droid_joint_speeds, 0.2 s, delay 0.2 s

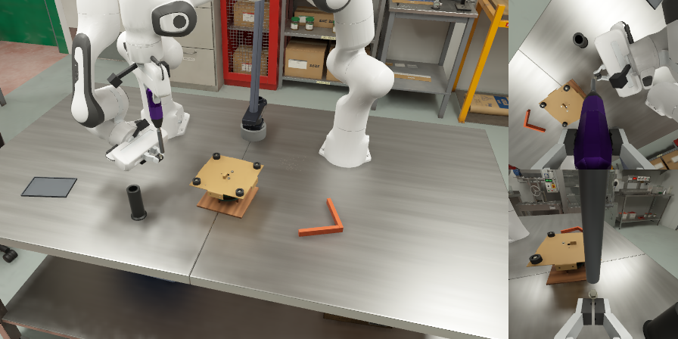R joints -15 8 13 160 99 71 11, 405 -204 896, 25 93 -26, 97 -26 0, 3. L joints 47 17 12 92 -4 71 16, 412 -185 1117, 0 0 -100, -68 -73 0, 34. Camera 1357 330 1653, -77 -19 -61, -24 97 1

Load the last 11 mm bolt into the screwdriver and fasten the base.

[0.00, 0.00, 0.00, 0.00, 0.00, 0.00, 0.00, 1.00, 0.00, 0.00, 0.00, 0.00, 0.00, 0.00, 0.00, 1.00]
